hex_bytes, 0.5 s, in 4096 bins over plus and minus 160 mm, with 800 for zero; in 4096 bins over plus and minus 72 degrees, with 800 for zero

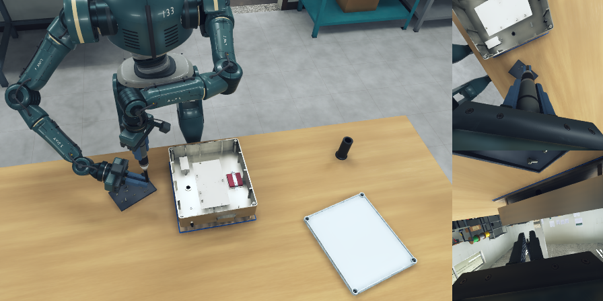R -228 1101 716, 97 20 -15, 15 0 99, 9. L -216 928 714, -1 100 -1, -40 -1 -92, 30. Base. Camera 1978, 3 79 62, 100 -4 0

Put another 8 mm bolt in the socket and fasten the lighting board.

88382E6B86E792C6CDE96A607677718007FD9C7FFF800800800
